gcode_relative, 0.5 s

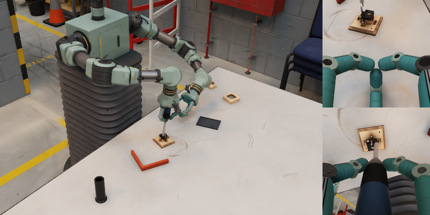R 531 -96 172, -16 7 -98, -82 -57 10, 24, tips 0 -21 145, 17 9 144, -17 9 145. L 475 88 58, 1 -89 -47, -86 -24 44, 7, tips 0 12 133, 10 -6 133, -10 -6 132. Base. Camera 1404 -1256 1204, -51 65 -56, 78 62 2

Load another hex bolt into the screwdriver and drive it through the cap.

T1 G91 G1 X-0.4 Y1.7 Z-8.9 A0.0 B0.0 C0.0 S8.7
T2 G91 G1 X0.0 Y0.0 Z0.0 A0.0 B0.0 C0.0 S7.0
